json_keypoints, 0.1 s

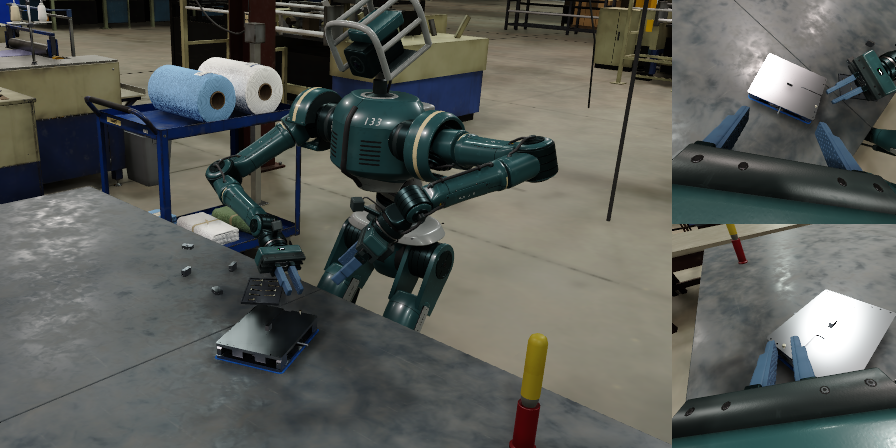R 443 116 87, 30 84 -45, 95 -28 10, 20. L 475 299 209, 39 -54 -74, -81 -58 0, 90. Base. Camera 1499 1239 816, -68 -64 -34, -69 72 3
{"right": {"points": [407.2, 14.3, 140.9, 424.2, 121.1, 85.2, 461.9, 109.9, 89.2]}, "left": {"points": [428.8, 363.8, 298.3, 430.6, 266.7, 209.0, 520.2, 330.4, 209.1]}, "base": [0.0, 0.0, 0.000]}

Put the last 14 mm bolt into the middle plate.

{"right": {"points": [412.1, 2.0, 164.4, 427.4, 96.7, 90.3, 460.5, 90.9, 97.7]}, "left": {"points": [428.6, 364.1, 298.4, 430.3, 267.0, 209.0, 520.0, 330.7, 209.1]}, "base": [0.0, 0.1, 0.000]}
